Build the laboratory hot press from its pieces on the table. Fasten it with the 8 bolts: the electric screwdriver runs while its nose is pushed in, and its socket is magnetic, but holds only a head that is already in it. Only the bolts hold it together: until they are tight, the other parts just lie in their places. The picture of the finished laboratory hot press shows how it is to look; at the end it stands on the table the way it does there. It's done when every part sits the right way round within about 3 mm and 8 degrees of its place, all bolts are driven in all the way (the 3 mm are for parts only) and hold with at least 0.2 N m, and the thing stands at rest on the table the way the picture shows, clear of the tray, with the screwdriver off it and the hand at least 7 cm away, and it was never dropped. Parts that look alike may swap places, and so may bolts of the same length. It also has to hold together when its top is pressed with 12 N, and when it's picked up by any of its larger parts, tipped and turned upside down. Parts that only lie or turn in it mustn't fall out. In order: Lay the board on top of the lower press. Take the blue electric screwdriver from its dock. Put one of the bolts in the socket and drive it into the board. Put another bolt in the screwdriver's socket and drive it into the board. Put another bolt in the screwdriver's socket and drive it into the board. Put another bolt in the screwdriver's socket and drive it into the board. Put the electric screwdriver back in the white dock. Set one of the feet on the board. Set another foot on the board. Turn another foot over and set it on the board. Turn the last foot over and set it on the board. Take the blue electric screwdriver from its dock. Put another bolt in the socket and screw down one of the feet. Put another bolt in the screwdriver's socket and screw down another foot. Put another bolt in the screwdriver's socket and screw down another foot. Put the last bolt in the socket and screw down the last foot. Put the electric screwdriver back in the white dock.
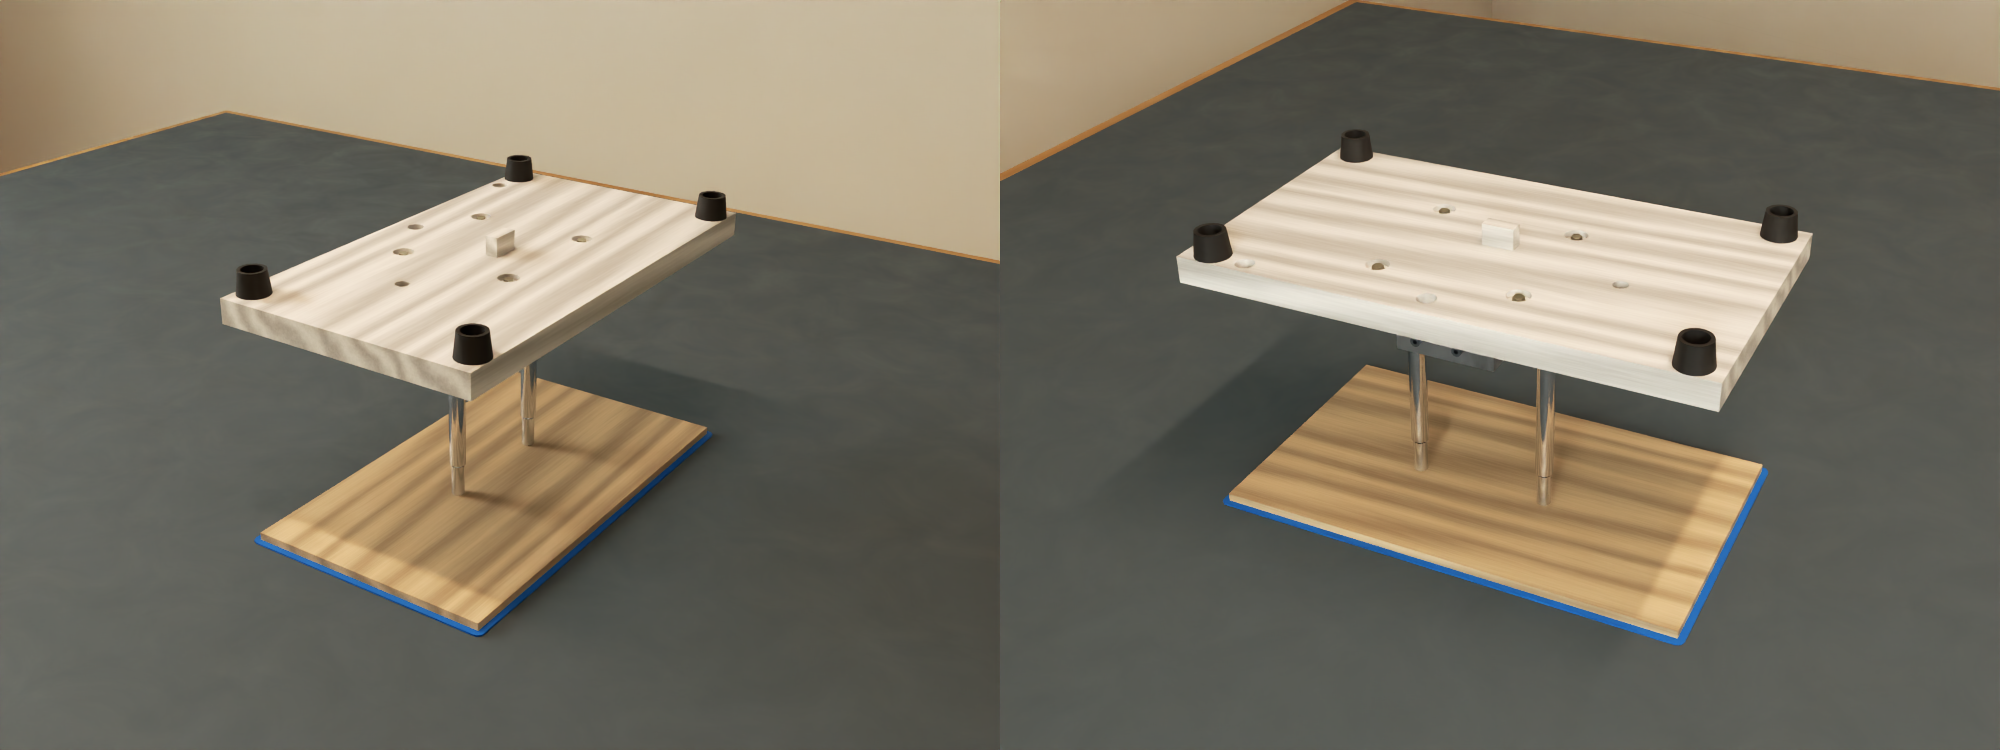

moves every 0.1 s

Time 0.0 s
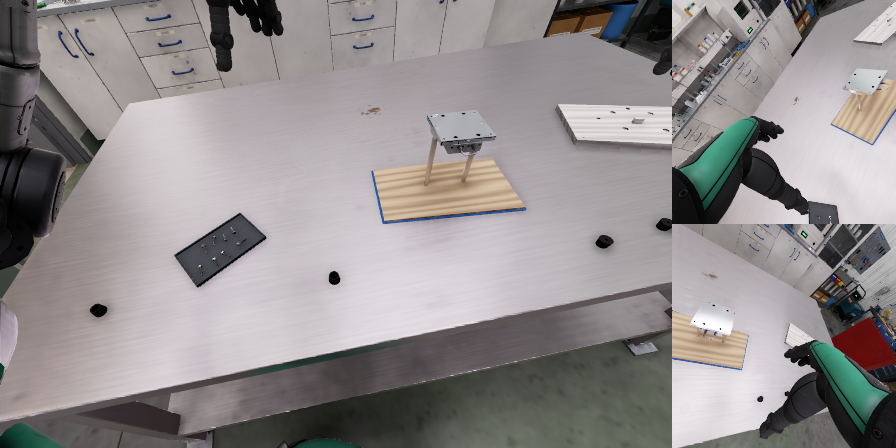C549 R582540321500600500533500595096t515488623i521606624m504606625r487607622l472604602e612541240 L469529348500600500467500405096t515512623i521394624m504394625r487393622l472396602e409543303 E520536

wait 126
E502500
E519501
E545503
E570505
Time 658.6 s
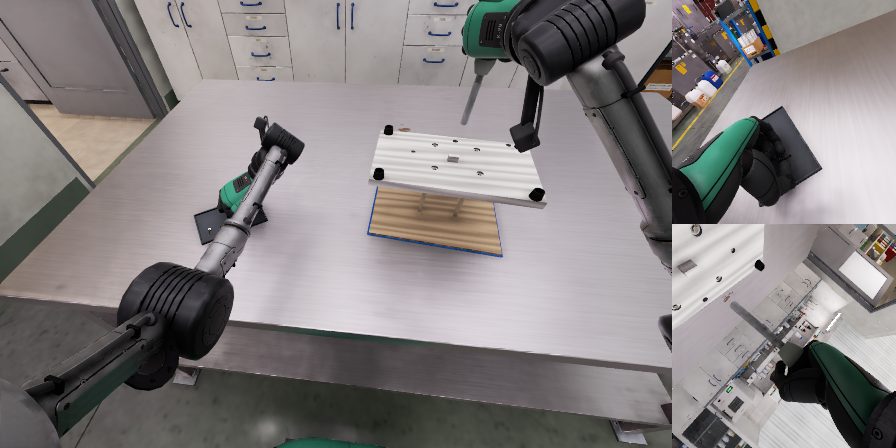C549 R562534372567510574426520564000t535563603i520537568m505536568r491532565l479530562e591570270 L443623369491598516592503539004t518467606i518439607m507456574r490460566l479461559e452580288 E507539

L500495500500503500500
L499491500500507500500
L499491500500513500500
L499495500500517500500t500499499
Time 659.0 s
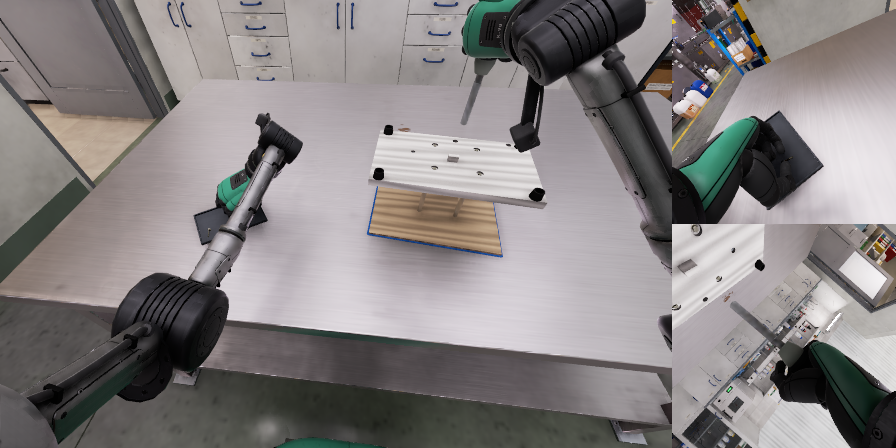C549 R562534372567510574426520564000t535563603i520537568m505536568r491532565l479530562e591570270 L442620369493598517597503526005t517468607i518439607m507456574r490460566l479461559e450583286 E507539

Rl499511486 L499497500500519500500
L499497500500519500500
Ri501508487r499508487 L499497500500519500500
L500498499500519500500
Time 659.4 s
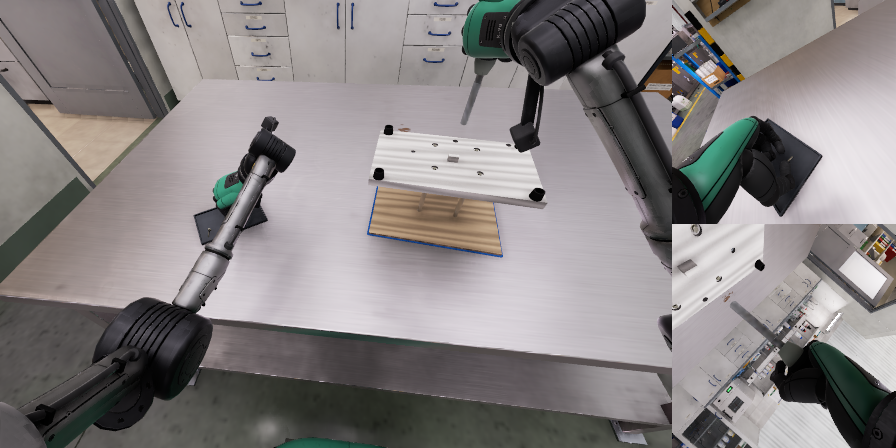C549 R562534372567510574426520564000t535563603i520537568m505536568r491532565l479530563e591570270 L442619369498598518600503498004t517467606i518439607m507456574r490460566l479461559e444588280 E507539

L499498499501519500500
L499497500501519500500
L499497500500518500500e481506490
L499497501500518500500
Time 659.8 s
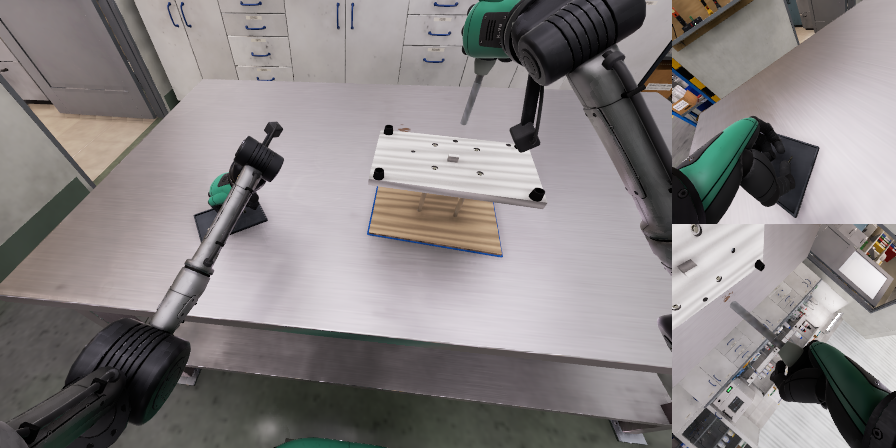C549 R562534372567510574426520564000t535563603i520537568m505536568r491532565l479530563e591570270 L442619369502598518596503471004t517467606i518439607m507456574r490460566l479461559e437592275 E507539

L498498500500519500500
L498497500500519500500
Rr498508487 L499497500500519500500
L499497501500519499500
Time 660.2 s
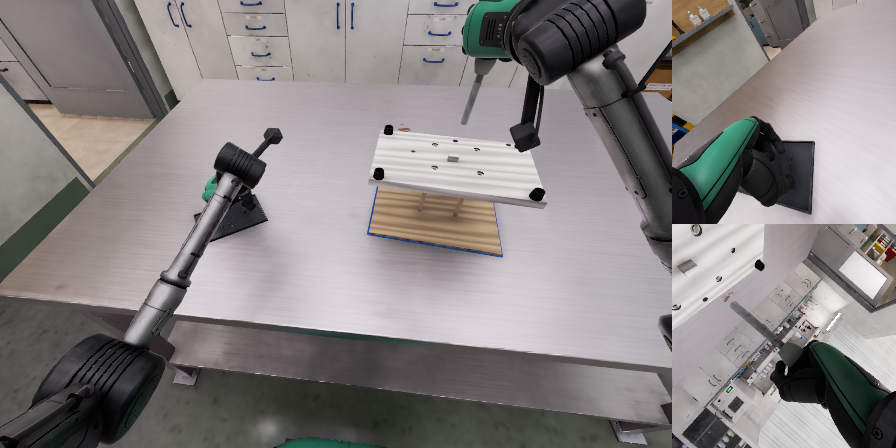C549 R562534372567510574426520564000t535563603i520537568m505536568r491532565l479530563e591570270 L442618369507598517585503448004t517467606i518439607m507456574r490460566l479461559e430594271 E507539

L499498501500518499500
L499498501500518500500
L499497501501519500500
L499497501501519500500
